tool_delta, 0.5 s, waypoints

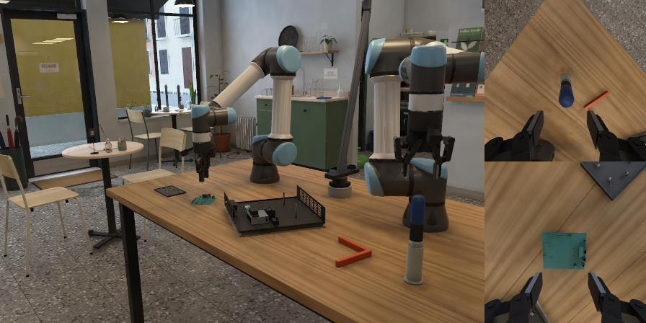R -179 454 1741, 0 100 0, 19 0 98, 63. L 433 268 1006, 0 100 0, -99 0 14, 60. Camera 567, -1 22 97, 100 3 0

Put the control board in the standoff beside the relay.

R509534555500500502466 L500500500500500500500
